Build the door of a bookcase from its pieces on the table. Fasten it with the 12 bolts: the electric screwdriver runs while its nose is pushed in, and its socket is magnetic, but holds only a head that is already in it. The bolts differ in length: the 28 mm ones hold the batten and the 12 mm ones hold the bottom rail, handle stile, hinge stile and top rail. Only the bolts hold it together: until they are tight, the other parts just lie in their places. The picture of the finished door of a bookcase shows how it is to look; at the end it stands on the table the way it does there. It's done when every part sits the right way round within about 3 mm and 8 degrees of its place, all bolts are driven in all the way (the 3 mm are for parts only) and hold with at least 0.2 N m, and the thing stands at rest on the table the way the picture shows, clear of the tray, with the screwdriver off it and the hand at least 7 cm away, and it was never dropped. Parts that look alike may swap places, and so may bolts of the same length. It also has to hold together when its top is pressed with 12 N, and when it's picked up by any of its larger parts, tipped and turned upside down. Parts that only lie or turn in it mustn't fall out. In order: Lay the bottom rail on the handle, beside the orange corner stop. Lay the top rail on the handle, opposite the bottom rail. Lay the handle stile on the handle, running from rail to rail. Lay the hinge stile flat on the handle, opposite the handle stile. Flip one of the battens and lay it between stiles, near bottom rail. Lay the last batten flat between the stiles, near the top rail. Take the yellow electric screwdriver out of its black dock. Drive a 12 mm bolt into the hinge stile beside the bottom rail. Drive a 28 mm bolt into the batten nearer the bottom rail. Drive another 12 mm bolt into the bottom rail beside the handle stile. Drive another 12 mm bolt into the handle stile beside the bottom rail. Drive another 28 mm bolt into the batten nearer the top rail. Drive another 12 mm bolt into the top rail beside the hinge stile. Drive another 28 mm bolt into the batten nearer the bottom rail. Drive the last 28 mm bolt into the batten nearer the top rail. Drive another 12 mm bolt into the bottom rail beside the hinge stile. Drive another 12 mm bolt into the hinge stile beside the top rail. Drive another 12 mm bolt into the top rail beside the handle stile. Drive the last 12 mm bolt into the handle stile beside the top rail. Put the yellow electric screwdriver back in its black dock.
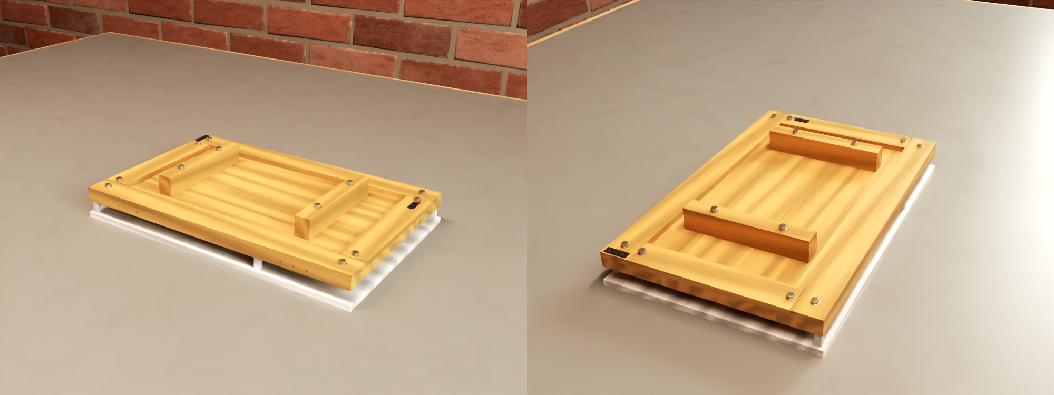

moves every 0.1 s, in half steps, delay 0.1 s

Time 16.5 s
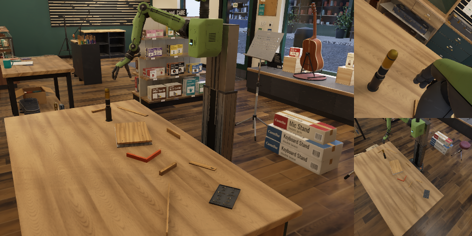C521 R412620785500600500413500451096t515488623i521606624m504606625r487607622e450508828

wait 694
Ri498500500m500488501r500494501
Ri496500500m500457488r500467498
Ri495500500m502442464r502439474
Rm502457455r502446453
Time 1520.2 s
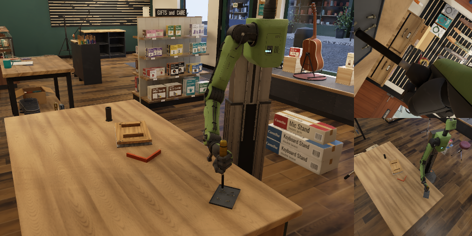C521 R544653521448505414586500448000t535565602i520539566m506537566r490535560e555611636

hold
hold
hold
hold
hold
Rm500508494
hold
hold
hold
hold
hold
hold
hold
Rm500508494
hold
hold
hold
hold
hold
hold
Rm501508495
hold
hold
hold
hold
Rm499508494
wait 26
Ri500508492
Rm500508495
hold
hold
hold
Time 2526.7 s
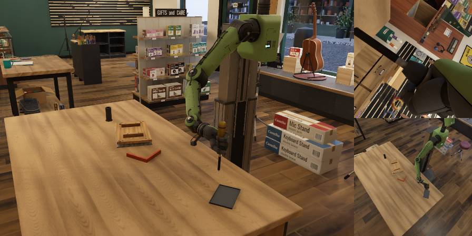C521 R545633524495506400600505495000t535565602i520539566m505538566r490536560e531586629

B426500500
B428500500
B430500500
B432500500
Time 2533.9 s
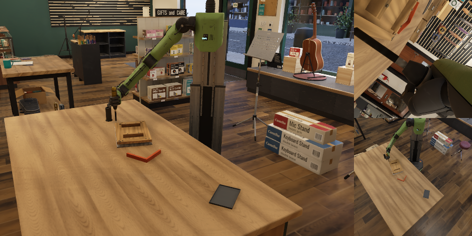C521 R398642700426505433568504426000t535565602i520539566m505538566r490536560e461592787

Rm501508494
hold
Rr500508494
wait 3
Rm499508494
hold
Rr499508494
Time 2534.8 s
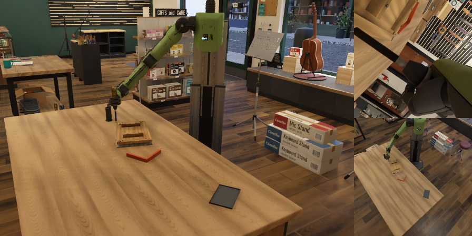C521 R398642700426505433568504426000t535565602i520539566m505538566r491536560e461592787

hold
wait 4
Ri501508491
hold
hold
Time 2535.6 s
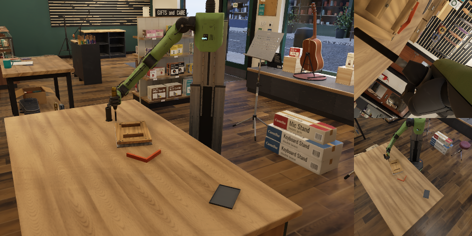C521 R398642700426505433568504426000t535565602i520539566m505538566r490536559e461592787

hold
hold
Rr499508494
Rm500508495
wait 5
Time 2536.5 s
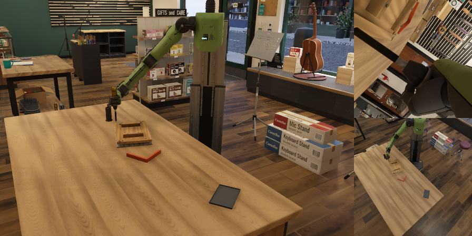C521 R398642700426505433568504426000t535565602i520539566m505538566r490536559e461592787

hold
Ri500508492
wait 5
Rm500508494
hold
hold
hold
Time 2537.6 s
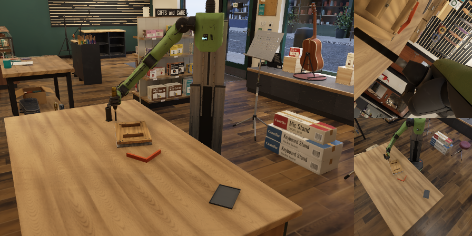C521 R398642700426505433568504426000t535565602i520539566m505538566r490536559e461592787

hold
Ri501508491
hold
hold
hold
hold
hold
Ri501508492
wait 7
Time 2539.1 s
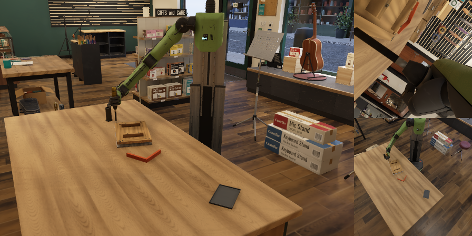C521 R398642700426505433568504426000t535565602i520539566m506538566r490536559e461592787

hold
hold
hold
Rm500508495
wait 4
Rr499508495
hold
hold
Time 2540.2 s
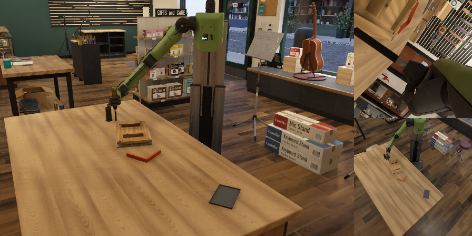C521 R398642700426505433568504426000t535565602i520539566m506538566r490536560e461592787

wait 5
Rr500508494
Rm499508494
hold
hold
Rm500508494
Ri501508491
hold
hold
Rr499508494
hold
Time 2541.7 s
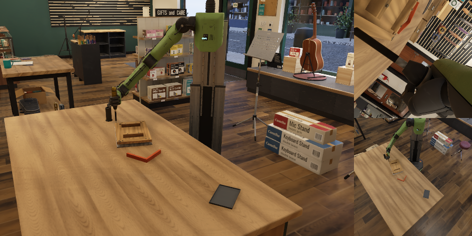C521 R398642700426505433568504426000t535565602i520539566m505538566r491536560e461592787

hold
hold
Rm500508494
hold
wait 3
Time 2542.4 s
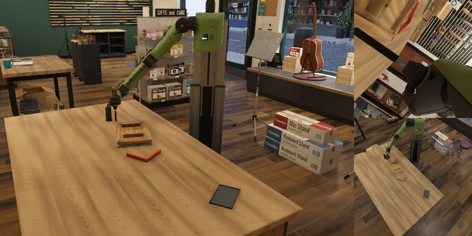C521 R398642700426505433568504426000t535565602i520539566m505538566r490536559e461592787

hold
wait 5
Ri500508492
hold
hold
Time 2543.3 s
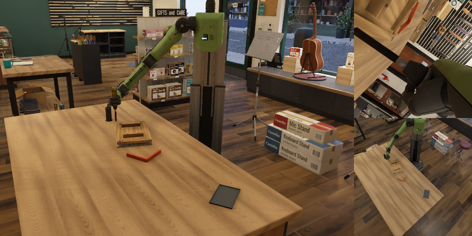C521 R398642700426505433568504426000t535565602i520539566m505538566r490536559e461592787

hold
hold
hold
hold
Rr499508494
hold
hold
hold
Ri501508491
hold
Rm500508495
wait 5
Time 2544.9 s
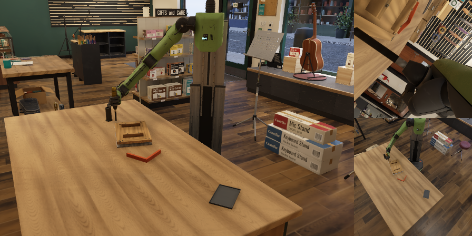C521 R398642700426505433568504426000t535565602i520539566m505538566r490536559e461592787

hold
hold
Ri501508492
hold
hold
hold
Rm500508494
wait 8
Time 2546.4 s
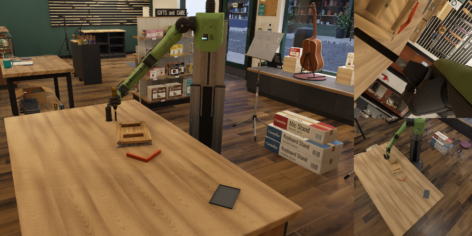C521 R398642700426505433568504426000t535565602i520539566m506538566r490536559e461592787

hold
hold
hold
hold
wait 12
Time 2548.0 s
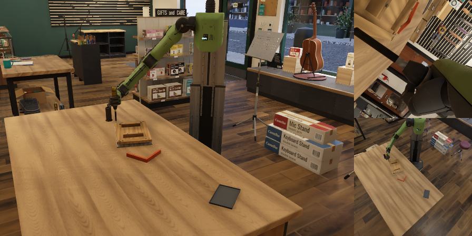C521 R398642700426505433568504426000t535565602i520539566m506538566r490536559e461592787

hold
hold
hold
Ri501508491
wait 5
Rr500508494
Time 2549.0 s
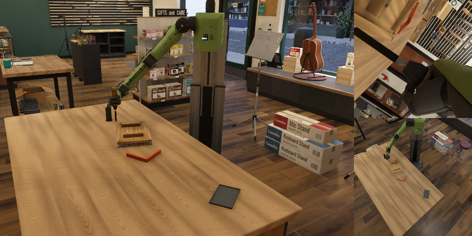C521 R398642700426505433568504426000t535565602i520539566m506538566r490536559e461592787

hold
hold
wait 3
Rr499508494
hold
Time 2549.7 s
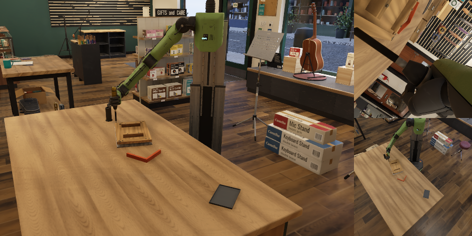C521 R398642700426505433568504426000t535565602i520539566m506538566r491536559e461592787

hold
hold
Rm499508495
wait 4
Ri500508492
hold
hold
Rm500508494
hold
hold
hold
Rr499508495
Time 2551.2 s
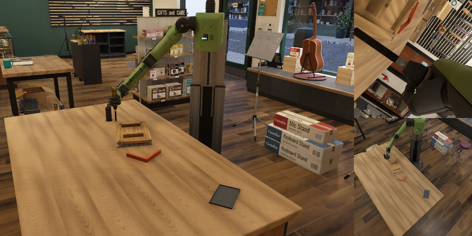C521 R398642700426505433568504426000t535565602i520539566m505538566r490536559e461592787

Rm501508495
Ri501508492
hold
Rm500508494
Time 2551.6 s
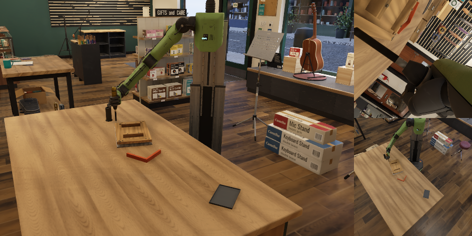C521 R398642700426505433568504426000t535565602i520539566m506538566r490536560e461592787

hold
hold
Ri501508491r499508494
hold
hold
Rm499508494
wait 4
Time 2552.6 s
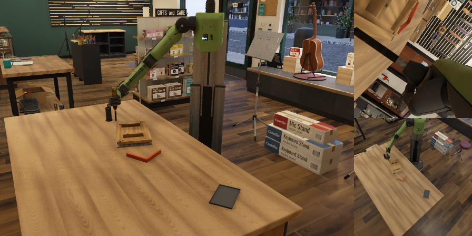C521 R398642700426505433568504426000t535565602i520539566m505538566r490536560e461592787

hold
hold
Rm500508494
hold
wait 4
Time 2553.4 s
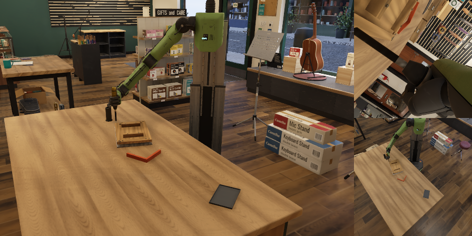C521 R398642700426505433568504426000t535565602i520539566m505538566r490536560e461592787

hold
hold
Rr500508493
hold
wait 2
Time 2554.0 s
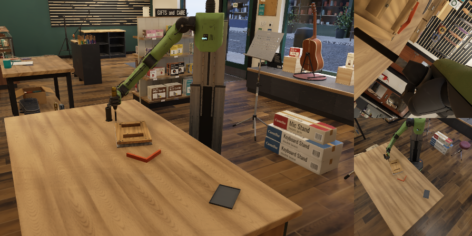C521 R398642700426505433568504426000t535565602i520539566m505538566r491536559e461592787

Rr499508494
hold
hold
Rm500508495
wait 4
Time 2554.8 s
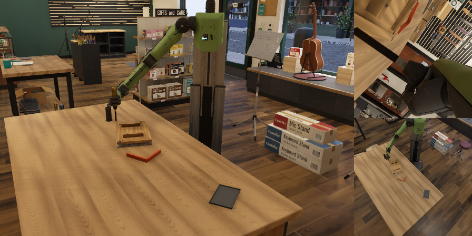C521 R398642700426505433568504426000t535565602i520539566m505538566r490536559e461592787

hold
Rr499508495
hold
hold
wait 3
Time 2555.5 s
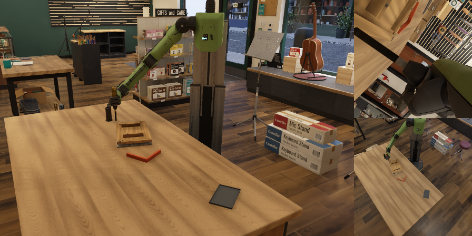C521 R398642700426505433568504426000t535565602i520539566m505538566r490536560e461592787

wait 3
R502502506499500498500
R503508514m500508494
R505510517499498498500
R505506511500498500500
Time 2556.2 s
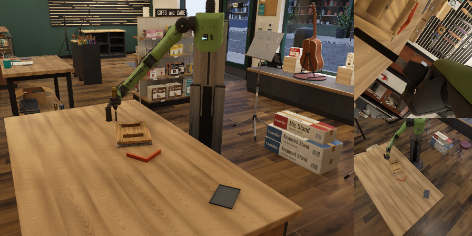C521 R398643701427505432568504427000t535565602i520539566m505538566r490536560e461592787

R502500504
R500498500500500500500
hold
hold
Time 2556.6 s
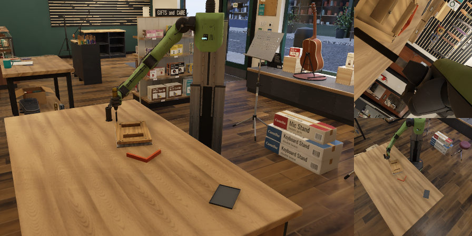C521 R398644703427504432568504427000t535565602i520539566m506538566r490536560e461593787

hold
hold
Rr500508494
hold
hold
hold
hold
Rr499508494
hold
hold
hold
hold
hold
hold
hold
hold
hold
hold
hold
Rr499508494
hold
hold
hold
hold
hold
hold
hold
hold
hold
Ri500508492
hold
hold
Ri501508492
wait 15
Rm499508495
hold
hold
hold
hold
Rm500508494
hold
hold
hold
hold
hold
Rm500508494
hold
hold
Ri501508491
hold
hold
hold
hold
Rm501508495
hold
hold
hold
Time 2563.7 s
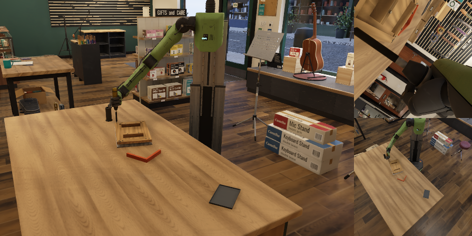C521 R398644703427504432568503427000t535565602i520539566m505538566r490536559e461593787

hold
Rm499508494
hold
Ri501508492
hold
R501500502
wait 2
R502500499
hold
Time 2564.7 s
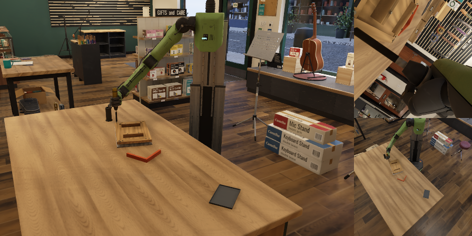C521 R398644703427504432568503427000t535565602i520539566m505538566r490536559e461593786

hold
R500500500
hold
R500502500502502499500
hold
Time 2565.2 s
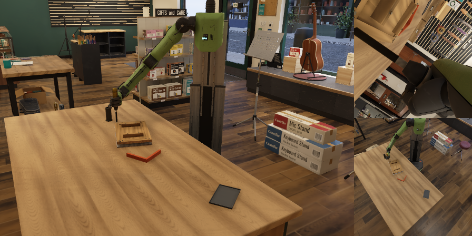C521 R398645703427504432568503427000t535565602i520539566m505538566r490536559e462593786

hold
R501502502500500500500
hold
hold
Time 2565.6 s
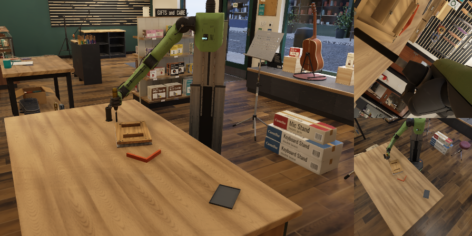C521 R398645703426504432568504426000t535565602i520539566m505538566r490536559e462593786

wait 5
R501498502
R500498500m501508495
hold
hold
R500498500
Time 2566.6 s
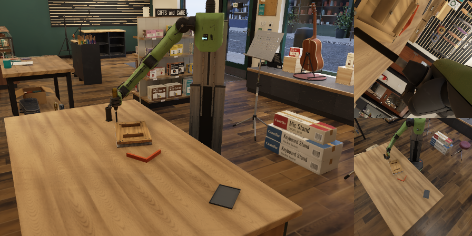C521 R398645703426504432568504427000t535565602i520539566m506538566r490536560e462593787

hold
Rm499508494r499508495
hold
hold
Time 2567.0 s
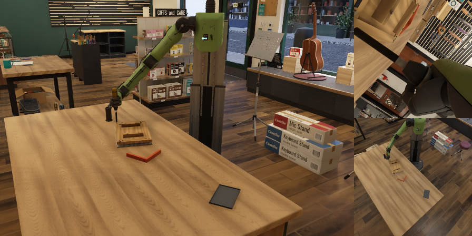C521 R398645703426504432568504426000t535565602i520539566m506538566r490536560e462593786

R501498502
Ri500508491
R500500500
Rr500508494
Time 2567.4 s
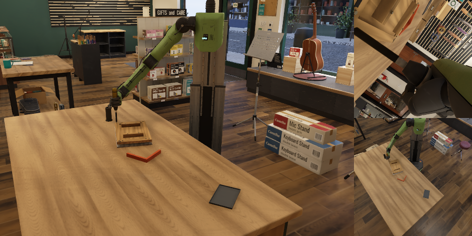C521 R398645703426504432568504426000t535565602i520539566m505538566r490536560e462593786

hold
R503502501
Ri501508491
hold
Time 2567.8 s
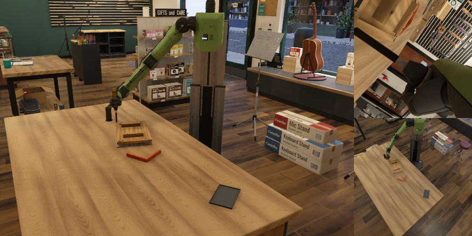C521 R398645703426504433567504426000t535565602i520539566m505538566r491536560e462593786

hold
R500498500
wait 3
R500502500r499508494
R500504500502502499500
R500504500
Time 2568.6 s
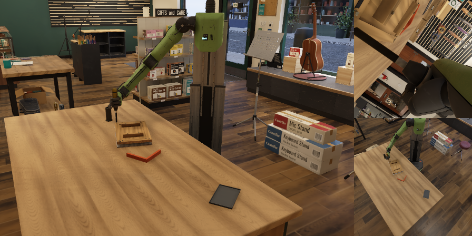C521 R398645703426504433567504426000t535565602i520539566m505538566r491536560e462593786

R500502500500502500500
R501504502500502500500
R500504500
R498506501502502499500
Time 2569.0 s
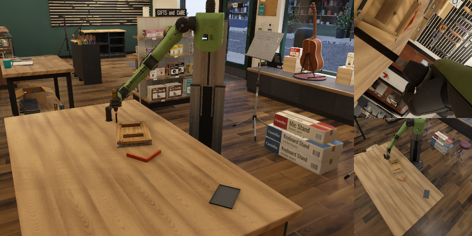C521 R398646703425504434566504425000t535565602i520539566m505538566r490536560e463594784

Rm501508494
R498506501500502500500
hold
Rm500508494
